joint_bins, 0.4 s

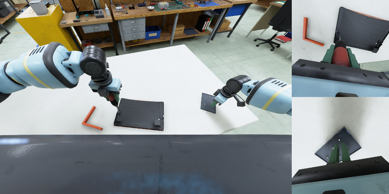R joints 81 64 -83 86 78 -70 -16, 474 -454 798, 0 0 -100, -63 77 0, 9. L joints 103 42 -86 119 86 -92 71, 408 159 969, -1 0 -100, -11 -99 0, 36. Torso joints 460. Base. Head 0 56. Camera 151 0 1365, 56 0 -83, 0 -100 0

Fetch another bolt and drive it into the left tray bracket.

122 124 127 121 126 135 124 22 119 128 123 126 116 135 126 0 128 128 128 128 128 128
